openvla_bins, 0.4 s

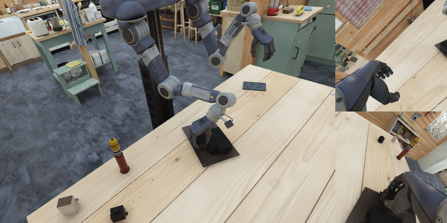R 153 145 927, 11 78 62, -98 19 -7, 27, tips 15 24 124, 22 66 126, 5 67 126, -13 67 122, -28 62 109. L 471 -282 1033, 11 77 62, -53 -48 70, 54, tips 15 -12 124, 21 -81 125, 4 -81 126, -13 -82 122, -27 -84 109. Base. Camera 1562, -12 -77 -62

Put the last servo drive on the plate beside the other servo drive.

129 146 142 130 127 129 33 128 128 128 128 128 128 128 128 128 128 128 128 128 128 128 128 128 128 128 128 128 143 128 128 128 128 128 128 128 128 128 128 128 128 128 128 128 128 128 128
